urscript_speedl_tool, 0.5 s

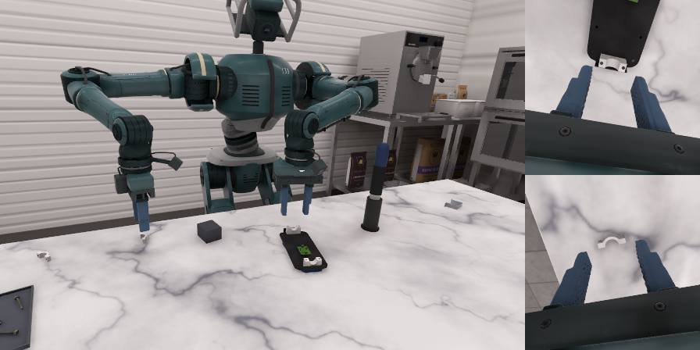R -267 321 622, 0 100 0, 53 0 -85, 50. L 91 301 670, 0 100 0, -99 0 -17, 44. Base. Camera 373, 1 31 95, 100 -4 0

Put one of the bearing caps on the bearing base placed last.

speedl(in_tool([-0.001, -0.003, 0.052, 0.00, 0.00, 0.02]), a=5) # right
rq_move(139) # right
speedl(in_tool([0.000, 0.000, 0.000, 0.00, 0.00, 0.00]), a=5) # left
rq_move(152) # left
set_base([0.000, 0.000, 0.000])
